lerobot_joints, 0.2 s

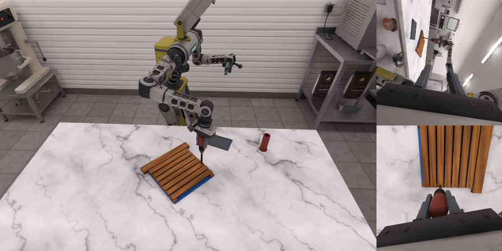R joints 52 94 -64 97 -97 81 115, 327 -549 172, -4 -13 -99, -94 34 -1, 32. L joints -10 33 5 115 123 -80 -165, 309 142 238, 0 -100 1, 0 1 100, 40. Torso joints 434. Base. Camera 524 -1324 987, -25 72 -65, 95 32 -1
{"right_j1.pos": 52.2, "right_j2.pos": 94.2, "right_j3.pos": -63.8, "right_j4.pos": 97.3, "right_j5.pos": -96.6, "right_j6.pos": 81.1, "right_j7.pos": 115.2, "right_grip.pos": 29, "left_j1.pos": -9.5, "left_j2.pos": 33.4, "left_j3.pos": 5.3, "left_j4.pos": 115.4, "left_j5.pos": 122.9, "left_j6.pos": -80.4, "left_j7.pos": -165.4, "left_grip.pos": 37, "t1.pos": 434.2, "forward.pos": 0.0, "left.pos": 0.0, "turn_left.pos": 0.0}

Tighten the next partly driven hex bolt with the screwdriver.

{"right_j1.pos": 51.9, "right_j2.pos": 93.9, "right_j3.pos": -64.3, "right_j4.pos": 97.1, "right_j5.pos": -96.9, "right_j6.pos": 80.5, "right_j7.pos": 115.2, "right_grip.pos": 0, "left_j1.pos": -9.4, "left_j2.pos": 33.4, "left_j3.pos": 5.2, "left_j4.pos": 115.5, "left_j5.pos": 122.8, "left_j6.pos": -80.3, "left_j7.pos": -165.3, "left_grip.pos": 37, "t1.pos": 433.9, "forward.pos": 0.1, "left.pos": 0.0, "turn_left.pos": 0.0}
